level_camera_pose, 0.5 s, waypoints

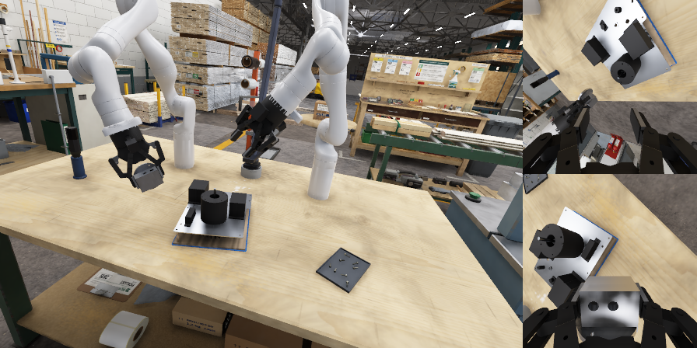R -291 328 674, 42 91 -6, -78 32 -53, 63. L -30 206 687, -60 80 4, 60 48 -65, 59. Camera 501, 4 39 92, 99 -10 0
R427582418542591494422532447063 L493551422440580504560548435059

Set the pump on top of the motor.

R443568421557578476451509413053 L467551421423564505558572462059
